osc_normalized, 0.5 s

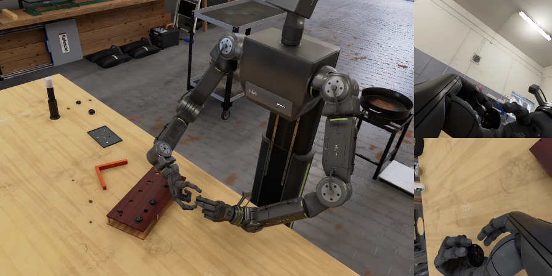R 440 -11 901, -35 94 -3, 54 17 -83, 42, tips 12 12 105, 20 67 105, 5 67 105, -8 34 55, -18 33 50. L 440 7 904, 38 -93 1, -71 -30 -64, 26, tips 13 -12 105, 20 -52 106, 5 -51 106, -8 -35 50, -18 -34 45. Base. Camera 1133 597 1787, -63 -53 -57, -68 73 8

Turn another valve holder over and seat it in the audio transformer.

[-0.015, 0.028, 0.006, 0.000, 0.000, 0.000, -0.05, 0.000, 0.000, 0.000, 0.000, 0.000, 0.000, 0.000, 0.000, 0.000, 0.000, 0.000, 0.000, 0.000, 0.000, 0.000, 0.000, 0.000, 0.000, 0.000, 0.000, 0.000, 0.71, 0.000, 0.000, 0.000, 0.000, 0.000, 0.000, 0.000, 0.000, 0.000, 0.000, 0.000, 0.000, 0.000, 0.000, 0.000, 0.000, 0.000, 0.000]
